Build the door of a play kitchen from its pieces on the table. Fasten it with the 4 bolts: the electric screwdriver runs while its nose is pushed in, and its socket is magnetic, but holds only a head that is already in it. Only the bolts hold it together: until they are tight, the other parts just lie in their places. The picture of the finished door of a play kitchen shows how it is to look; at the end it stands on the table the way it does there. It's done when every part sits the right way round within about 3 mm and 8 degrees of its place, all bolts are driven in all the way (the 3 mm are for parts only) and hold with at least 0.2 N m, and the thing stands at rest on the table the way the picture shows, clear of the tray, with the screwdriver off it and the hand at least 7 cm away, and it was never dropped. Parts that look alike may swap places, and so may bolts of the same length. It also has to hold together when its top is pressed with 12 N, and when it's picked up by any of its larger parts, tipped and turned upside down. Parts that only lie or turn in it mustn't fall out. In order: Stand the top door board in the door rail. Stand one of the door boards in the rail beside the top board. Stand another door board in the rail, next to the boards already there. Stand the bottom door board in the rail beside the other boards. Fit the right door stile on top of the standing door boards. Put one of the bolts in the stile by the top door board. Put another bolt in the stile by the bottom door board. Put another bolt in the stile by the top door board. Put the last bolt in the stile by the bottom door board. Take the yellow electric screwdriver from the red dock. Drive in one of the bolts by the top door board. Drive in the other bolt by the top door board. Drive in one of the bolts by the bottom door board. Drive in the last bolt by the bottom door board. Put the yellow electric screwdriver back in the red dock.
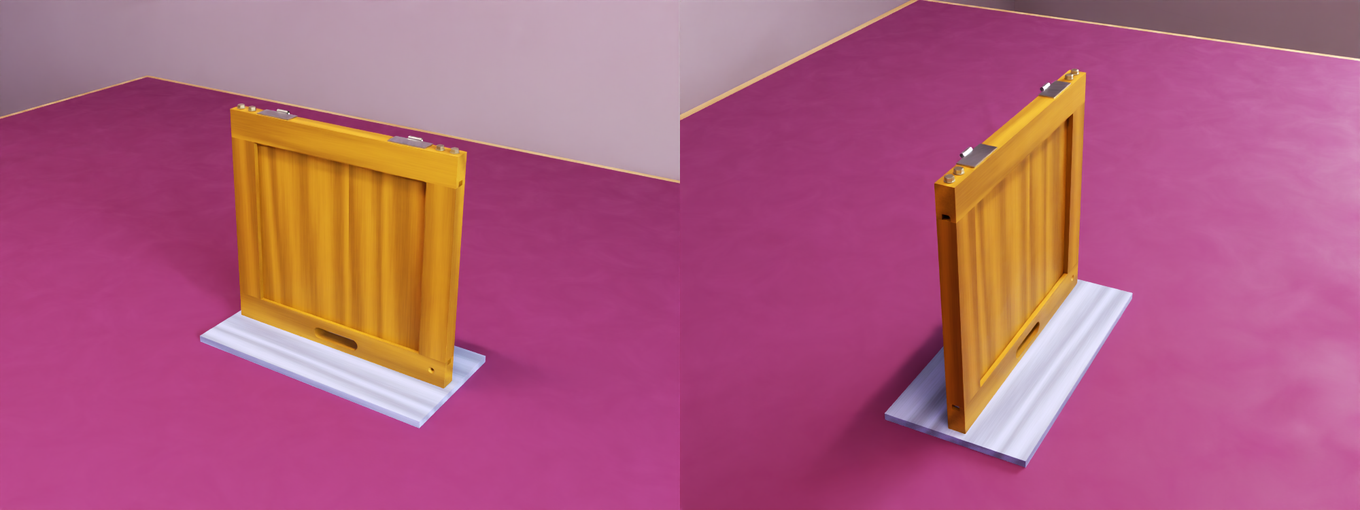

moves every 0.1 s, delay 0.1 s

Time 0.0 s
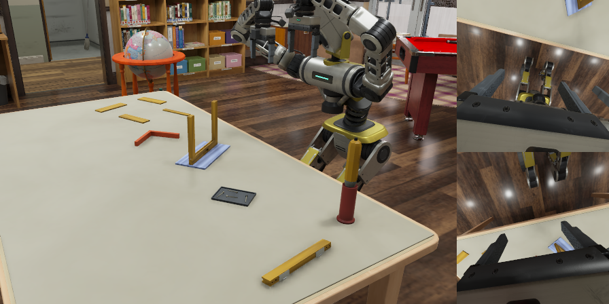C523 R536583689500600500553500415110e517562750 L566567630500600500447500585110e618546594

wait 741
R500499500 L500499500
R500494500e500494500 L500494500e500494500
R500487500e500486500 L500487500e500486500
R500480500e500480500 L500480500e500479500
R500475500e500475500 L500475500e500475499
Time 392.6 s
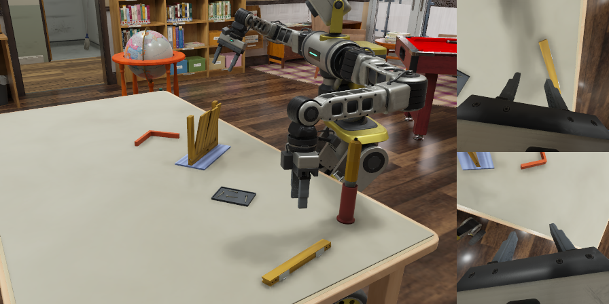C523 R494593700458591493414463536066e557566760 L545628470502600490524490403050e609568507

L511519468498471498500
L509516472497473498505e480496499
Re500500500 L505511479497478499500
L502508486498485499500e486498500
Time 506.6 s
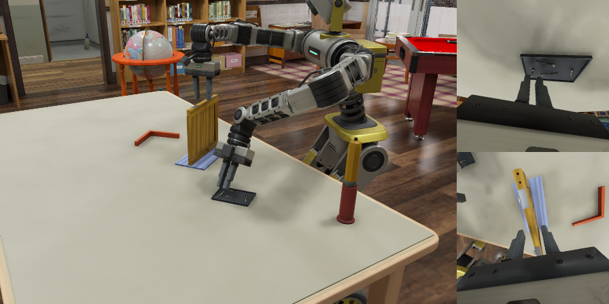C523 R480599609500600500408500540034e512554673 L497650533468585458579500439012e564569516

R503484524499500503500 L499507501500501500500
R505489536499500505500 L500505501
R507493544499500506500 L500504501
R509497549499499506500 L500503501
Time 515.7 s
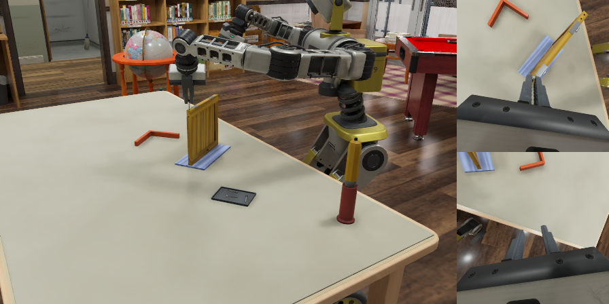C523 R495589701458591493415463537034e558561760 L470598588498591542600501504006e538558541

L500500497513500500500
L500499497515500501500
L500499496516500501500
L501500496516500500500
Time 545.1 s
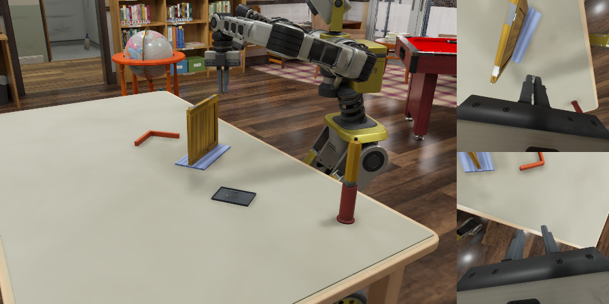C523 R495589701458591493415463537034e558562760 L496591602501600493598497481006e537543549

L488495549513501498500
L489498549513502499500
L491502542512502499500
L493506532509501499500
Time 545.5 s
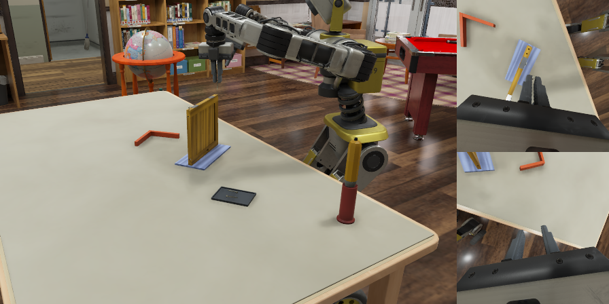C523 R495589701458591493415463537034e558562760 L491589623504599511598499478006e532546561

L495510520506500500500
L497512510
L499510503
L500507501
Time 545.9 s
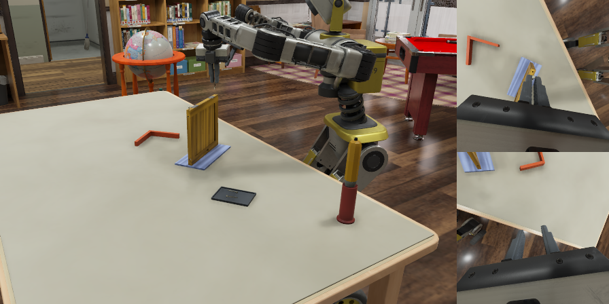C523 R495589701458591493415463537034e558562760 L490592630504598519597500478006e531549563

L500504500
hold
hold
hold
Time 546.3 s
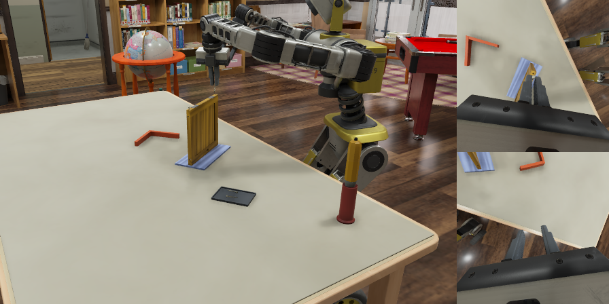C523 R495589701458591493415463537034e558562760 L490594631504598519597500478006e530550563

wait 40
L499502500500501501500
L499505500
L499507501500501502500
L499507502500501502500
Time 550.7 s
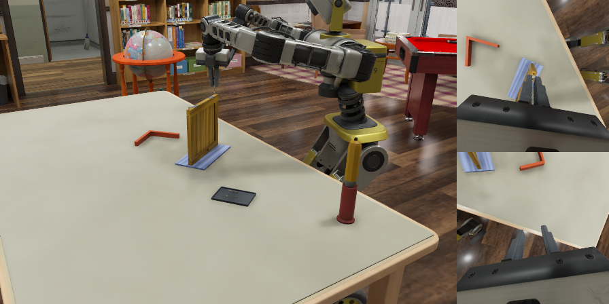C523 R495589701458591493415463537034e558562760 L489596631503598519597502477006e530551563

L500506501
L500504500
L500502500
L500502501
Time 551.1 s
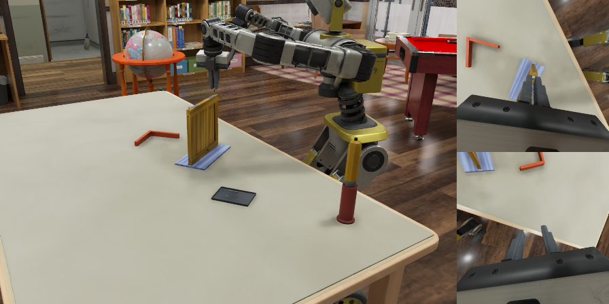C523 R495589701458591493415463537034e558562760 L489598631502598519597503476006e530551563

L500502500503500499500
L500501500507500498500
L500501498512500498500
L500500497515500497500
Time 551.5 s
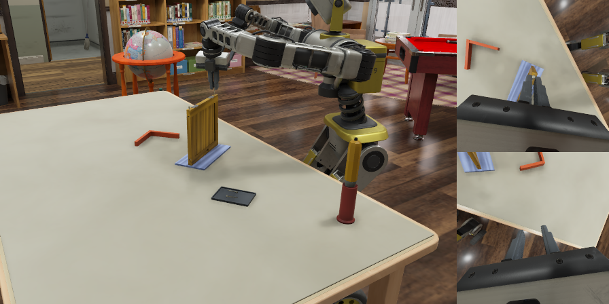C523 R495589701458591493415463537034e558562760 L489598631504596528597503476006e531554559

L500500496516500496500
L499501495516500496500
L499501496517500496500
L499502496516500496500
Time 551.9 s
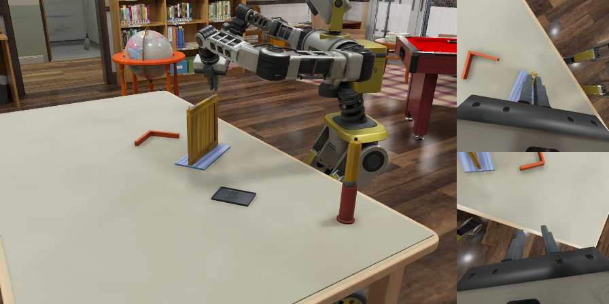C523 R495589701458591493415463537034e558562760 L489598629509586551597503477006e533563550

L499501497514500497500
L499501497511500498500
L499500498506500499500
hold
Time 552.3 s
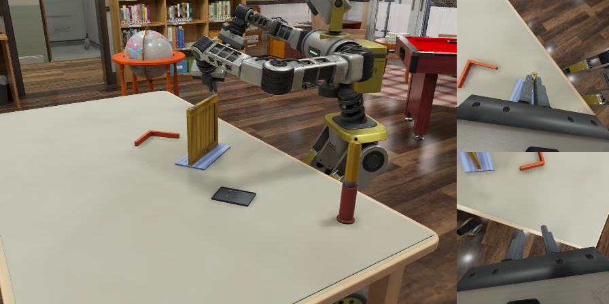C523 R495589701458591493415463537034e558562760 L489598628512576564597504478006e535569546

hold
hold
hold
hold
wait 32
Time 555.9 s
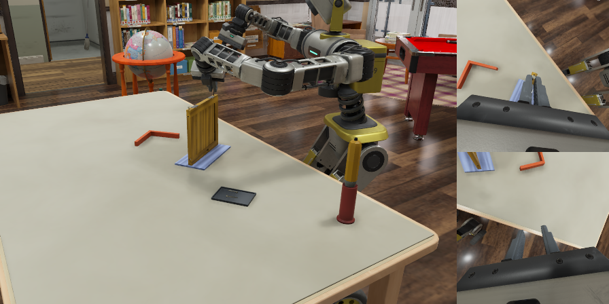C523 R495589701458591493415463537034e558562760 L488598628512576564597504478006e535569546

hold
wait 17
L500501500
L501502500
L501503500
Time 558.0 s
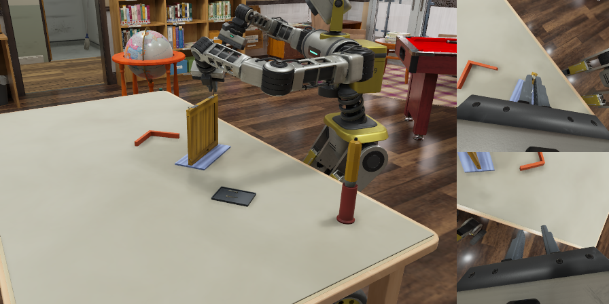C523 R495589701458591493415463537034e558562760 L488598628512576564597504478006e535569546

L500503500
L500504500
L500505500
hold
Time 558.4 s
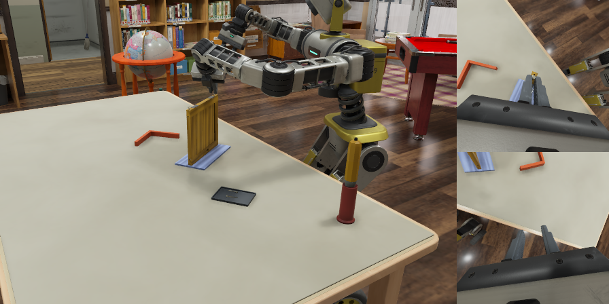C523 R495589701458591493415463537034e558562760 L489600628512576564597504478006e536569545

L499501500
hold
hold
hold
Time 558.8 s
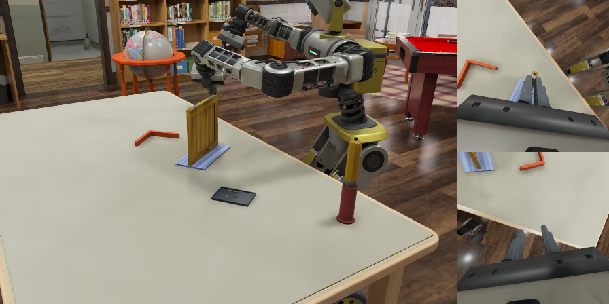C523 R495589701458591493415463537034e558562760 L488601628512576564597504478006e536570546

hold
hold
hold
hold
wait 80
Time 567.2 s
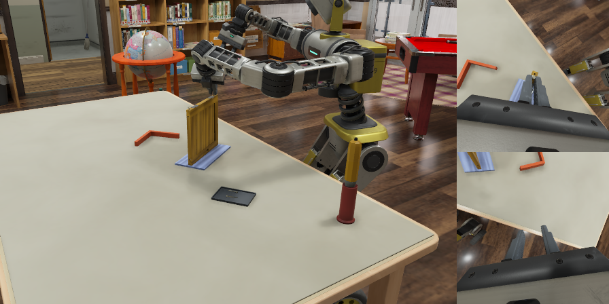C523 R495589701458591493415463537034e558562760 L488601628512576564597504478006e536570546

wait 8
L500500500500501500514
L500500500500501500506
hold
hold
hold
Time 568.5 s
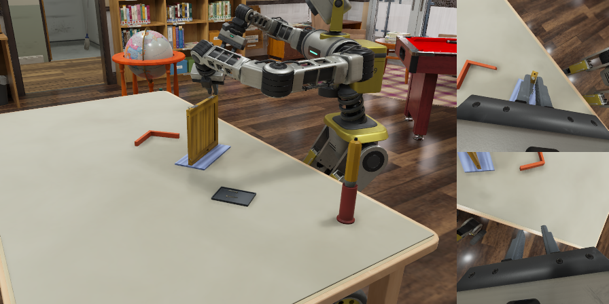C523 R495589701458591493415463537034e558562760 L488601628512576564597503477012e535570546

L500498500
L500494500
L501488501
L502484501500500500504
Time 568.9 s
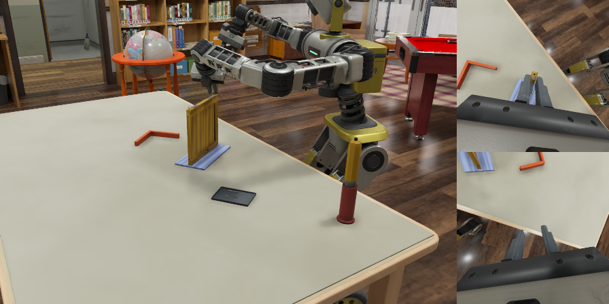C523 R495589701458591493415463537034e558562760 L488599628512576564597504477012e535569546

L506485496500502503500
L511489490500506508500
L517500483499511514500
L524512478498515519500
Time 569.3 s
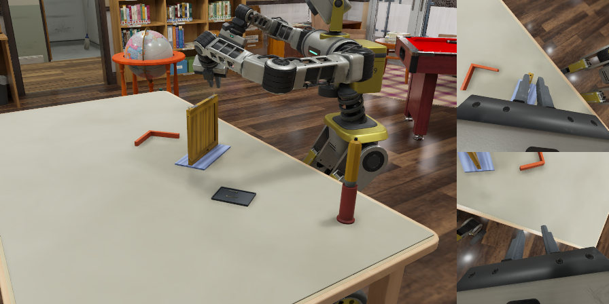C523 R495589701458591493415463537034e558562760 L491594626510577563596509473016e537567543

L527520474498517521500
L526524472498518522505
L524525469496519523500
L522524466495520523500
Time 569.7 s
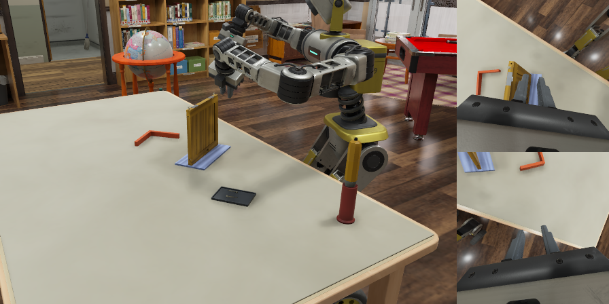C523 R495589701458591493415463537034e558562760 L502601615501580559580535451021e548571529

L520524463494520522500
L516525460493520521500
L512525459493520521500
L509525458492521520503
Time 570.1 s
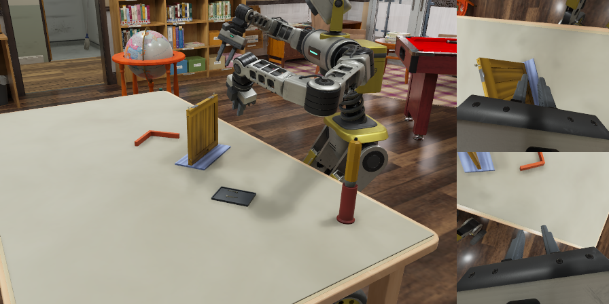C523 R495589701458591493415463537034e558562760 L511613597488584553541553426021e568575514

L506525457491521520500e538498484
L505524457491520519500
L503523456490519519500
L500522454489519518503
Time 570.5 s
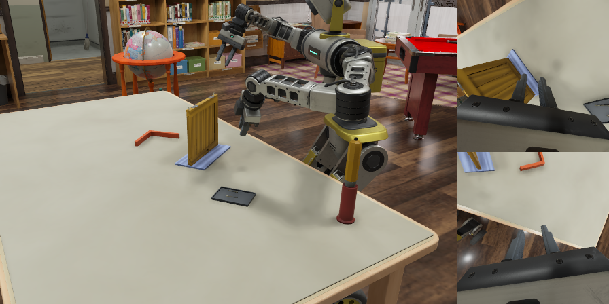C523 R495589701458591493415463537034e558561760 L514624579478586547501548413024e585574508

L497522454489519517500
L494523455489519516500
L493523456488518515500
L493523457488517515500
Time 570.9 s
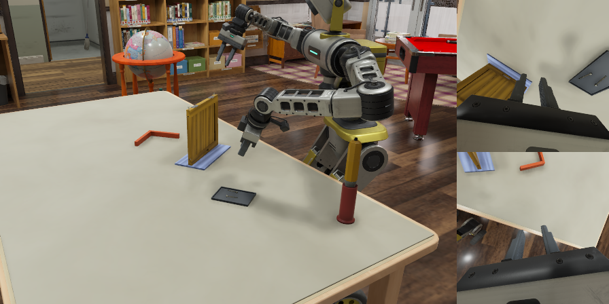C523 R495589701458591493415463537034e558561760 L512633559469586540466530411027e594574507

L493521458489516514500
L491519458489515512503
L491514466491512510500
L493509477493509507500
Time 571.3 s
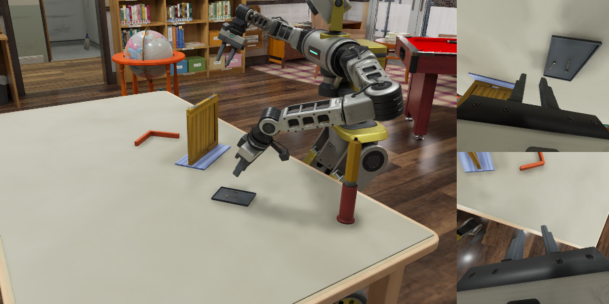C523 R495589701458591493415463537034e558561760 L509641543461585535445509417030e597574507

L495505487496505504500
hold
hold
hold
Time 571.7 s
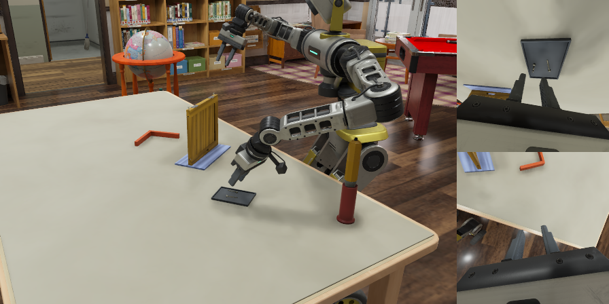C523 R495589701458591493415463537034e558561760 L507644536458585533438500422030e597574507

hold
hold
hold
hold
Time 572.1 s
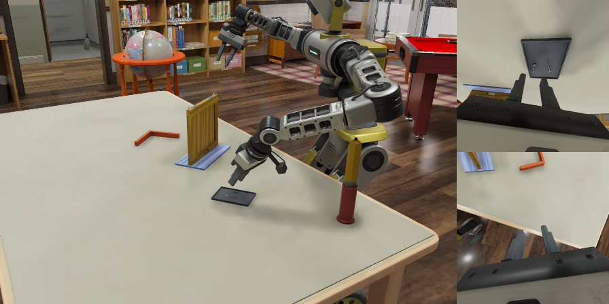C523 R495589701458591493415463537034e558561760 L507644537458585533438500422030e597574507

hold
hold
hold
hold
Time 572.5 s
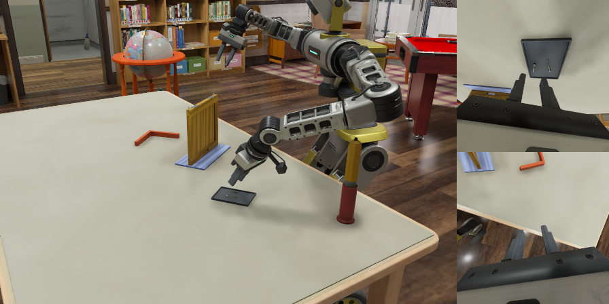C523 R495589701458591493415463537034e558561760 L507644537458585533438500422030e597574507

hold
hold
hold
hold
